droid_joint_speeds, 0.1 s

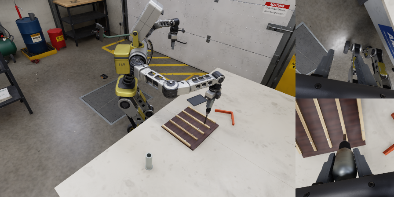R joints 87 51 -81 72 -93 96 -113, 528 -358 210, 0 0 -100, 72 70 0, 35. L joints 108 72 -83 123 -71 107 54, 330 291 320, 0 1 -100, 1 -100 -1, 44. Torso joints 405. Base. Camera 140 -1284 1011, -1 77 -63, 100 2 0

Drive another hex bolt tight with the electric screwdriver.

[-0.08, -0.02, -0.02, -0.08, -0.02, -0.09, -0.06, 0.77, -0.01, -0.05, -0.01, -0.04, -0.01, 0.00, 0.01, 0.60, 0.000, 0.000, 0.000, 0.00]
